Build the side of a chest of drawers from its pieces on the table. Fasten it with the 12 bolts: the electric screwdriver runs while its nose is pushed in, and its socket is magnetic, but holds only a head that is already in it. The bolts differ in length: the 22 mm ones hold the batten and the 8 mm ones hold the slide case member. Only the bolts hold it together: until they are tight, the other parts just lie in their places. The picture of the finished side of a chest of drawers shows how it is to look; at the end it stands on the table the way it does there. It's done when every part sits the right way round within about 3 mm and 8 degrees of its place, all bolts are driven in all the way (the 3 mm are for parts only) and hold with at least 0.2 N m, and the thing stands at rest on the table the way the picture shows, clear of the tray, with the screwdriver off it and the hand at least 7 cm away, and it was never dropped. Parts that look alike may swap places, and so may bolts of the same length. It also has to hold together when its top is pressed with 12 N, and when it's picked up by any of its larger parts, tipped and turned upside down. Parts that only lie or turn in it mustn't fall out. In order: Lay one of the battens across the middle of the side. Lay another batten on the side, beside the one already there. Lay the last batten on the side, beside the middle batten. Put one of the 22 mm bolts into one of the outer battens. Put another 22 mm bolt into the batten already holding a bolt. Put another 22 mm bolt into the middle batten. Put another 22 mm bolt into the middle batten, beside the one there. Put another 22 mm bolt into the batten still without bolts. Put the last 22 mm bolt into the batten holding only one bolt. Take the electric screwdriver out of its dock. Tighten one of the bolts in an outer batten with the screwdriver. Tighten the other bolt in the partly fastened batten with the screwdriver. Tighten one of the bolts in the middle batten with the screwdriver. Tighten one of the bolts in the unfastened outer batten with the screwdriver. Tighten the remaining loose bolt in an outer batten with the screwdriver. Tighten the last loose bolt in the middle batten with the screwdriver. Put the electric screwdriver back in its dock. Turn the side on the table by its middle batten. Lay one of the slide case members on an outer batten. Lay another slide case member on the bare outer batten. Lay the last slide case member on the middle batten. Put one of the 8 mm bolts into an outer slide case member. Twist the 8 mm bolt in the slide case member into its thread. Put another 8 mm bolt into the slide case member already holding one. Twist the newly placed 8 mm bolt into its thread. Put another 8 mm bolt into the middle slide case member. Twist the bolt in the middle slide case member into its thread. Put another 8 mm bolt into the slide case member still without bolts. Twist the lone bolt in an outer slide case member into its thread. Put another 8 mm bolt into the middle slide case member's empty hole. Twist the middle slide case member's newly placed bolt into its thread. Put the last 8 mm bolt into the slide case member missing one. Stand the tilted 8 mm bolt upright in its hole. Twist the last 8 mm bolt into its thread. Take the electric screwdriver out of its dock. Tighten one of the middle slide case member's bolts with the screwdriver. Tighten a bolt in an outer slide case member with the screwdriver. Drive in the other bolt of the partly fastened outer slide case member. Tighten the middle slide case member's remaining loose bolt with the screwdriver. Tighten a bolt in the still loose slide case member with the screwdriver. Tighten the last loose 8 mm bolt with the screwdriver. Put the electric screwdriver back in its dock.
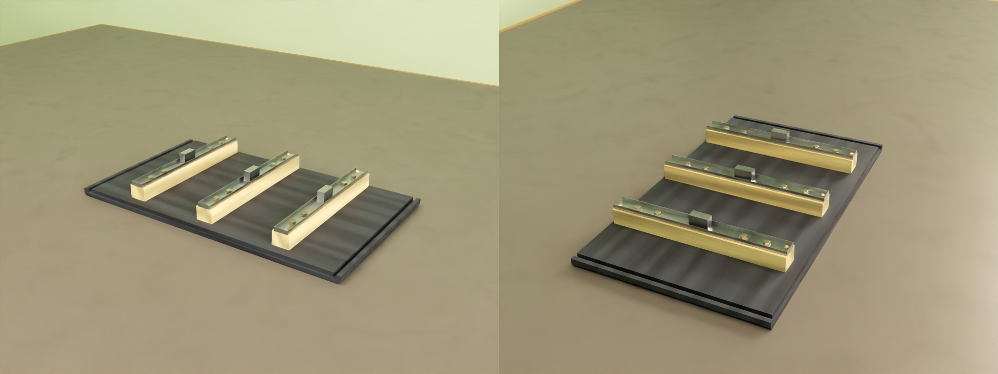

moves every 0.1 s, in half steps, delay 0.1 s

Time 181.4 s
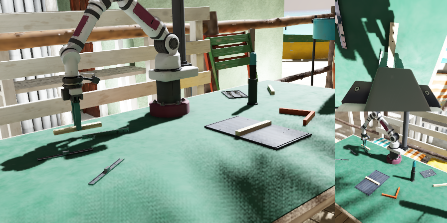C515 R420589543499600500452499588017

R604476477504506496500
R612482480504504496500
R613484484504502496500
R614488490
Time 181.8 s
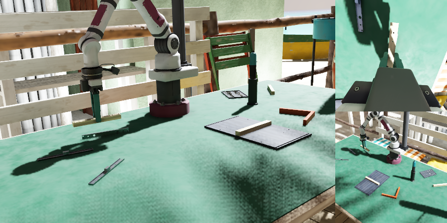C515 R440582539499600502455498589017

R612492492502500496500
R612494494502498496500
R614496496
R614494498502496496500
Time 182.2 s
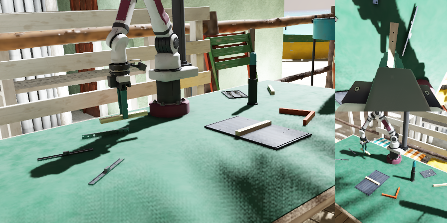C515 R461580537500600504455496589017

R615494502502492498500
R615496506502492498500
R614500510502492498500
R614504514500490496500
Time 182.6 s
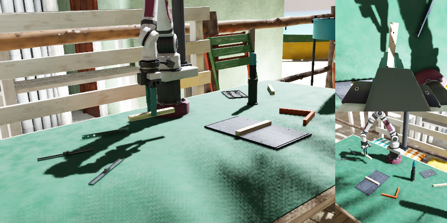C515 R485579537498600505451495587017

R612508514500490496500
R612508516500490498500
R613508520500490498500
R613508524500492496500
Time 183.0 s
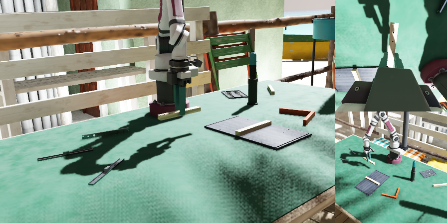C515 R511580540497600504445495583017

R611510526499492494500
R610514530497492494500
R608516533
R606518533497496494500
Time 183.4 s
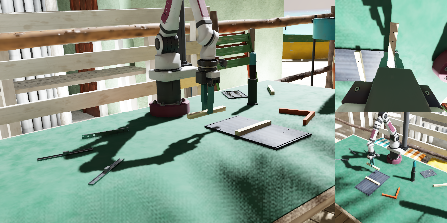C515 R534582545497600502440497580017

R594522530
R573532524499498494500
R550538517
R525538507500500496500
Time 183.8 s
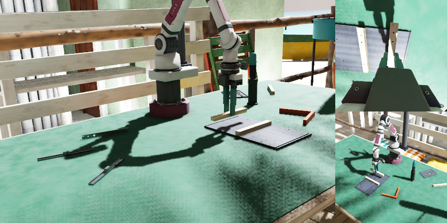C515 R553587551498600500438499579017

R508532503
hold
hold
hold
